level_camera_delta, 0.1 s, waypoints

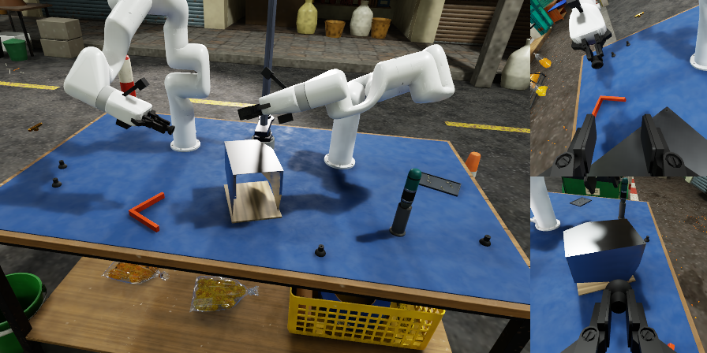R -298 431 965, 91 38 -15, -13 -8 -99, 15. L -32 387 968, -91 38 15, 29 35 89, 46. Camera 705, 2 53 85, 100 -4 0

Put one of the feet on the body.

R570471520502501468486 L468502507529492523500
